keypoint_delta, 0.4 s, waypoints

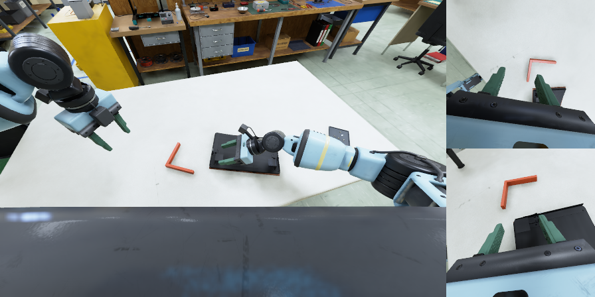R 1 516 320, -82 56 10, 12 1 99, 70. L -308 338 266, 0 100 0, 40 0 92, 60. Base. Head 0 56. Camera 1363, 0 83 56, 100 0 0

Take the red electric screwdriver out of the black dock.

R506471498501501492502501508 L500500500 B500500500
